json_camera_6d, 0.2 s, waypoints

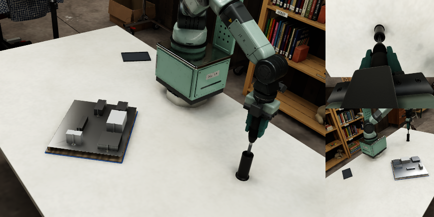R 297 69 1207, -7 82 57, -76 -41 50, 33. Camera 1687, 7 -82 -57
{"arm": {"position": [0.297, 0.069, 1.207], "rotation": [-0.645, 0.395, -0.655, -0.761, -0.413, 0.500], "gripper": 0.033}}

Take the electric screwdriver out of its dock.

{"arm": {"position": [0.295, 0.029, 1.182], "rotation": [-0.641, 0.401, -0.655, -0.765, -0.406, 0.500], "gripper": 0.000}}
